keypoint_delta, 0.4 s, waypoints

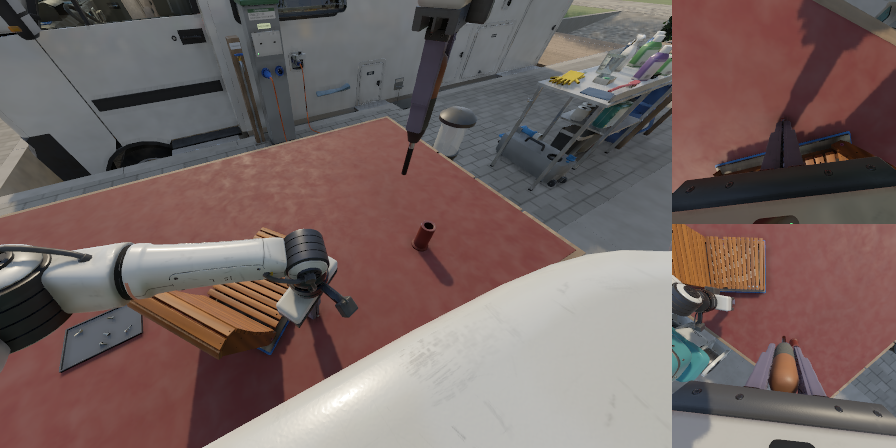R 137 173 373, 0 100 0, 51 0 86, 33. L -55 540 185, -4 100 3, -52 0 -85, 2. Base. Head -25 50. Camera 552, 0 77 64, 100 0 0

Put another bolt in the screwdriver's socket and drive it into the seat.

R425481448517499528483499471 L507448489570494536558487531 B500500500
